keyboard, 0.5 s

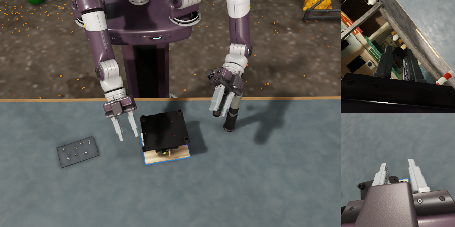R -142 887 567, 30 64 -71, -95 26 -17, 40. L 141 790 594, -37 31 -87, 75 66 -9, 25. Base. Camera 1101, 0 81 59, 100 1 0

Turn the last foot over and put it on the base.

R> d16 r31 w42 i1 q11 l27 L> a103 f2 w36 i4 e17 j15 x3
